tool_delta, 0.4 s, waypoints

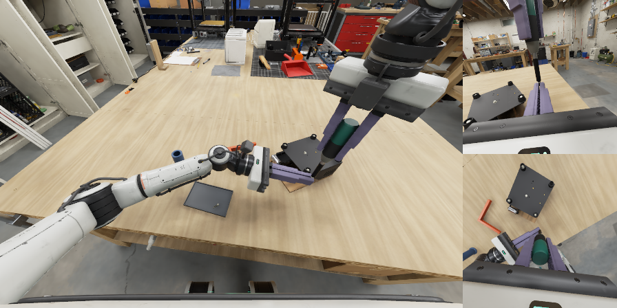R 224 248 238, 0 100 0, 67 0 -75, 30. L 216 374 241, 97 14 -18, -18 0 -98, 3. Base. Head 0 48. Camera 503, 0 74 67, 100 0 0

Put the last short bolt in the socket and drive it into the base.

R500500511500500499470 L502500500500500501497 B500500500
